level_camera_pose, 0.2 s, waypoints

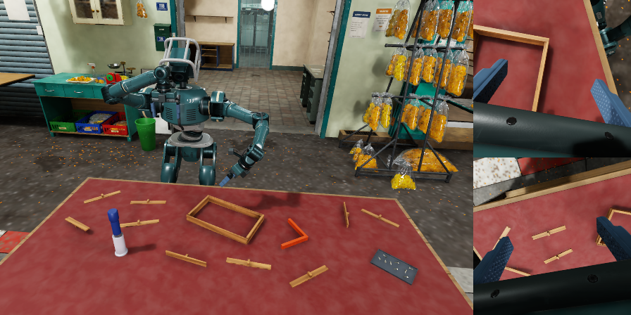R -334 470 1322, 0 100 0, 100 0 -8, 110. L -16 717 1136, -55 80 22, 48 10 87, 110. Base. Camera 1625, 1 47 88, 100 -3 0
R416617581500600500600500492110 L496679534445580522548510587110 B500500500

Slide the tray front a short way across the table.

L497680531452585521548505588110
